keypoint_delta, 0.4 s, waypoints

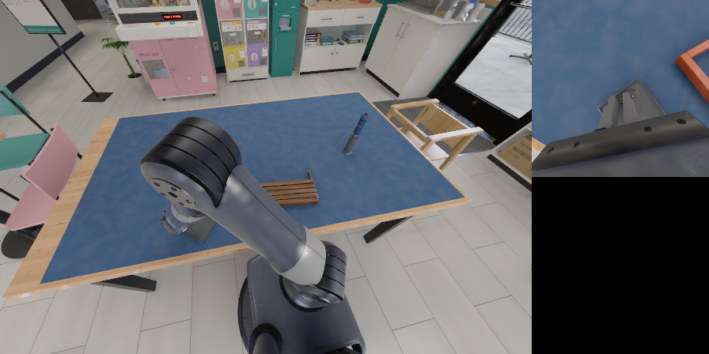R -333 659 292, -39 84 38, 70 0 72, 12. Base. Camera 687, 0 80 60, 100 0 0

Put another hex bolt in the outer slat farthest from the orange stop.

R499510500501500501501500501 B500500500
